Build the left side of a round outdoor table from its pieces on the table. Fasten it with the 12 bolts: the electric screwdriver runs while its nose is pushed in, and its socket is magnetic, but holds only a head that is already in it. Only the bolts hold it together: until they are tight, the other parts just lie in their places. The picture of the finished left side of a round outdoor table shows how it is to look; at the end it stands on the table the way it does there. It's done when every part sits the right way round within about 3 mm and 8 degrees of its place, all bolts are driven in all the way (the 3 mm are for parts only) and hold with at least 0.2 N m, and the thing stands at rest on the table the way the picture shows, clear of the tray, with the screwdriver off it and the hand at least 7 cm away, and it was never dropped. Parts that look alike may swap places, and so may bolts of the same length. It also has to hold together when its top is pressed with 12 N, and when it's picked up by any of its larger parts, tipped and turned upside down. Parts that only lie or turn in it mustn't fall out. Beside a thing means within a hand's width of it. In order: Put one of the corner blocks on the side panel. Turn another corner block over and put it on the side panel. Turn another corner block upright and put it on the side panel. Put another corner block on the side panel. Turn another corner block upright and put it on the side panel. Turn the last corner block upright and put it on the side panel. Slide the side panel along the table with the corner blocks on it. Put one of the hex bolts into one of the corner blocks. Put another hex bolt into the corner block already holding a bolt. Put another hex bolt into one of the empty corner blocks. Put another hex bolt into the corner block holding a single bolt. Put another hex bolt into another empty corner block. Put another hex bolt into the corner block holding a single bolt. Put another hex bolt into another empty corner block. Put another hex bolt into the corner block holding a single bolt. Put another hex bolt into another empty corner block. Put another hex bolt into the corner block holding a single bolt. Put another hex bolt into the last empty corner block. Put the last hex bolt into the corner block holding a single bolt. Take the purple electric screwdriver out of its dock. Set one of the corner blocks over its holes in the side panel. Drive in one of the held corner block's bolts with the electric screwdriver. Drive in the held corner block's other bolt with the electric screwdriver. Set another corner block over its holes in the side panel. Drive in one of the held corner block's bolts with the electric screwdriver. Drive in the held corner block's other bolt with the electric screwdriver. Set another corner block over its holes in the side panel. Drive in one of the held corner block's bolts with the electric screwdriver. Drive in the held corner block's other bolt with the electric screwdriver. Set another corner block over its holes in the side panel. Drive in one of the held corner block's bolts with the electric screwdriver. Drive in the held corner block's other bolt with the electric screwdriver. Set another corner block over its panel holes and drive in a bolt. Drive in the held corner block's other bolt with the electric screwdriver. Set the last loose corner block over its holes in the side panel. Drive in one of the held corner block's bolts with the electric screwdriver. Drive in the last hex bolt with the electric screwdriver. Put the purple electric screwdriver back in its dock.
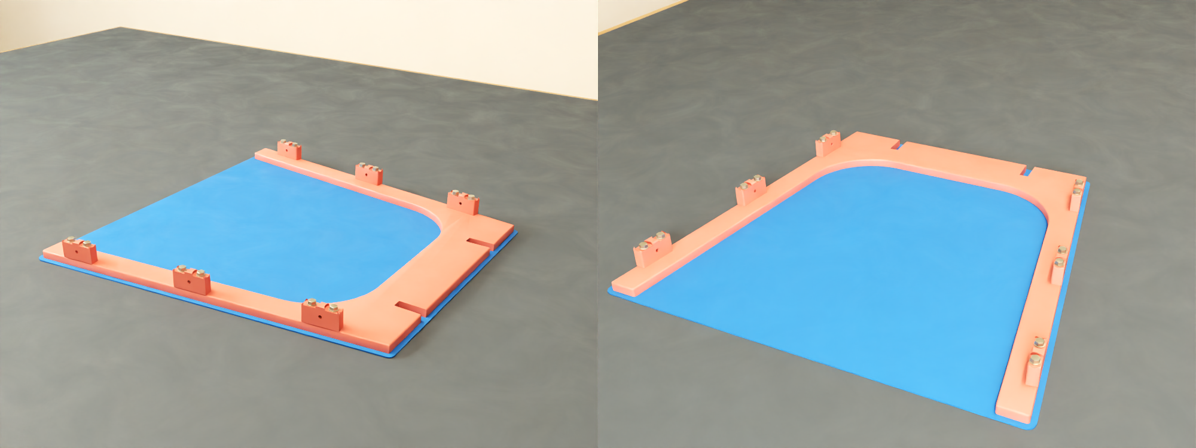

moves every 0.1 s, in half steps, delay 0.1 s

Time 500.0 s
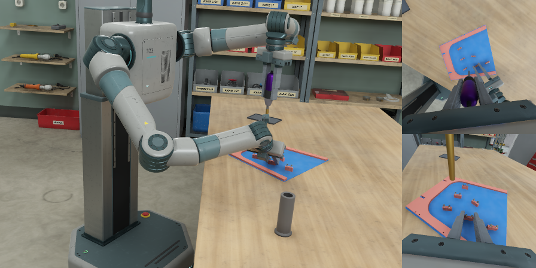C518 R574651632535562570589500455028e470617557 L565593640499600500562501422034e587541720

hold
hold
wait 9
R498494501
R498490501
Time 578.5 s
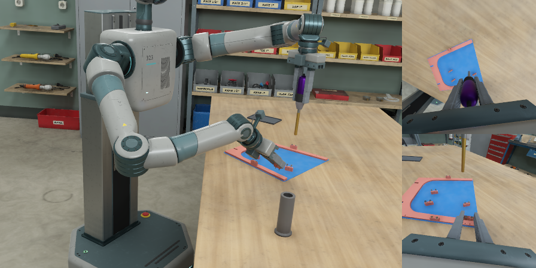C518 R574642605562562548562500421028e454614543 L592593633499600499562500422034e585542717

hold
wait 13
L496498499
R498504501 L489498489
R498512501 L479502472
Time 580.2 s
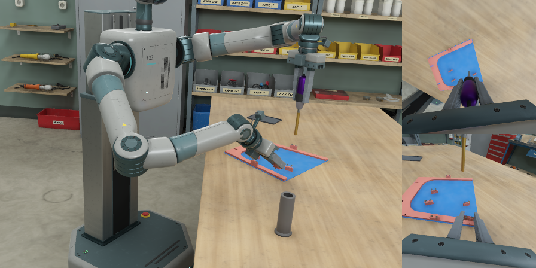C518 R574642605562562548562500421028e454614542 L592593632499600499562500422034e585542716

R498520501 L464504449502500499500
R498524501 L450508431
R498524501 L438510413e476496411
R498520501 L434514408
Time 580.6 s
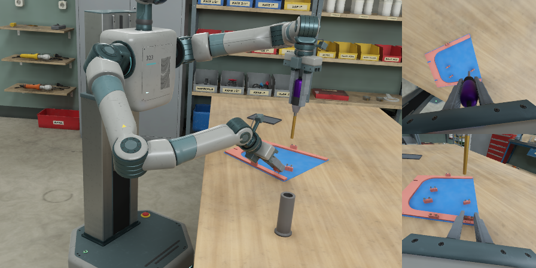C518 R574646605562562548562500421028e453616543 L586594624500600500562501422034e584542709

R498516501 L435518408499500498500
R498512501 L445524419
R499510502 L458536439
R499508502 L473546460
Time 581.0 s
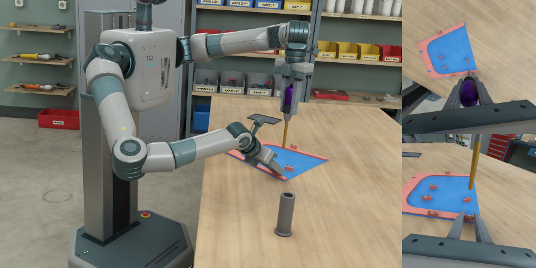C518 R574649605562562548562500421028e453618544 L577598609501600501562500422034e580542694

L485556479
R499504502500500500500 L495554495
L500546500
L499532502
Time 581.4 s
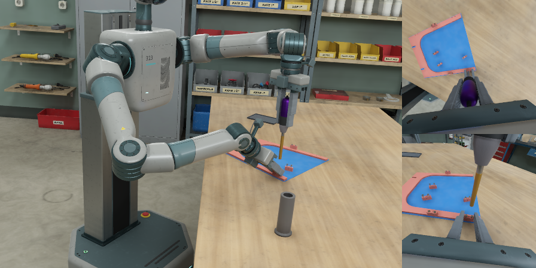C518 R574649605562561549562500421028e453618544 L574607605501600500562500422034e579547689

hold
L499504502
hold
hold
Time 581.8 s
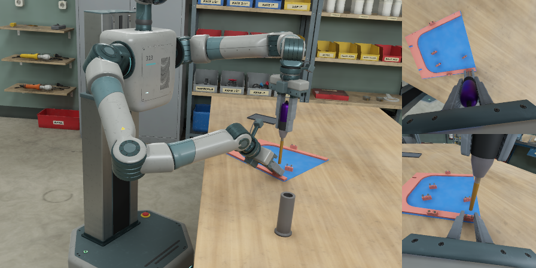C518 R574649605562561549562500421028e453618544 L574611605501600500562500422034e579550689

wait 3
R499500504
R499496504
R499494504
hold
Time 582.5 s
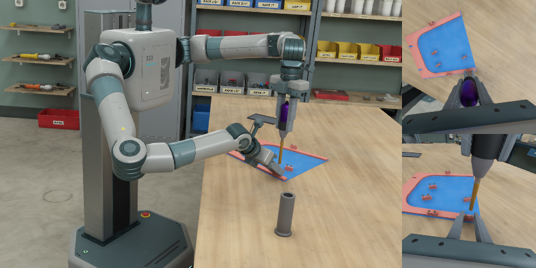C518 R574649605562561549562500421028e453618544 L574611605501600500562500422034e579550690

R499496502
R499500502
R499504502
hold
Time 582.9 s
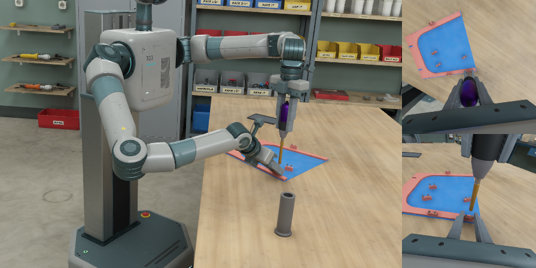C518 R574649605562562549562500421028e453618544 L574611605501600500562500422034e579550690

R499504502
hold
hold
hold
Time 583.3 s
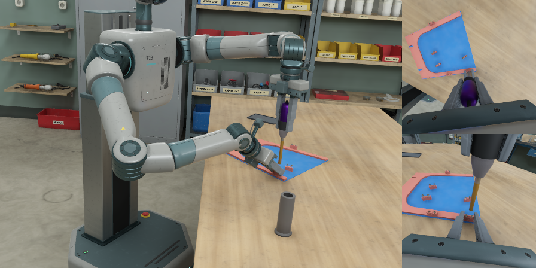C518 R574649605562561549562500421028e453618544 L574611605501600500562500422034e579550690

hold
hold
hold
hold
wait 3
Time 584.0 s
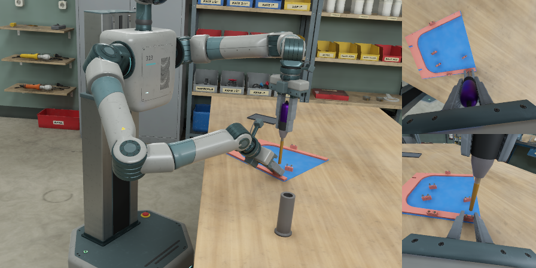C518 R574649605562561549562500421028e453618544 L574611605501600500562500422034e579550690

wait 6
L496500499
L495504495
L494510490
L497512489
L498512491
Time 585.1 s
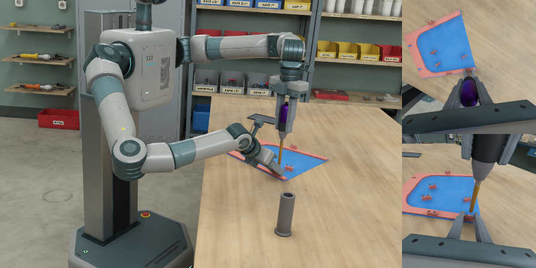C518 R574649605562561549562500421028e453618544 L574612604501600500562500422034e579550689

L499508496
R498502501
hold
L499496502
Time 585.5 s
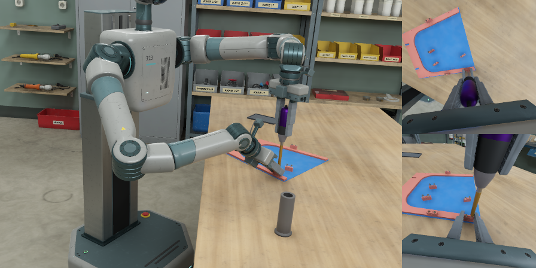C518 R574649605562561549562500421028e453618544 L574614602501600500562500422034e579551687

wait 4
L499500502
L499504502
L499508504
L499508504
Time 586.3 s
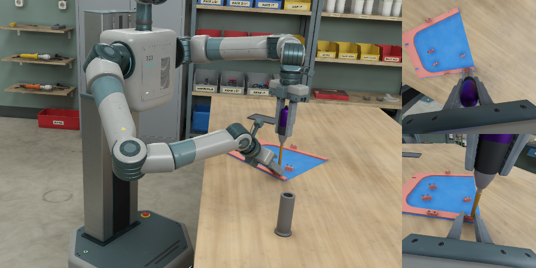C518 R574649605562561549562500421028e453618544 L574614602501600500562500422034e579552687

L499506504
L499506502
L499506502
hold
